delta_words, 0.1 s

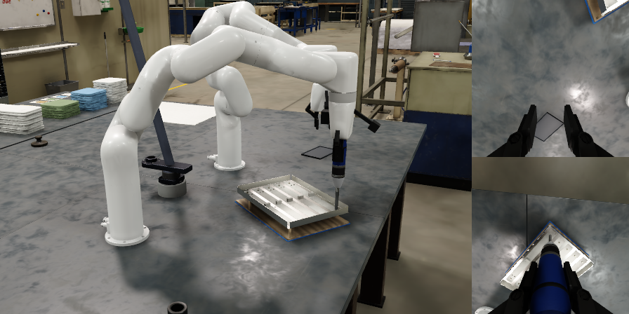R 294 446 1356, 0 100 -1, -36 0 -93, 38. L 321 472 1780, 0 100 0, -100 0 4, 40. Camera 1432, 0 32 95, 100 1 0

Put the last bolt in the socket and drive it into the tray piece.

R down 4 near 1 tipaway 0 close 36 L right 0
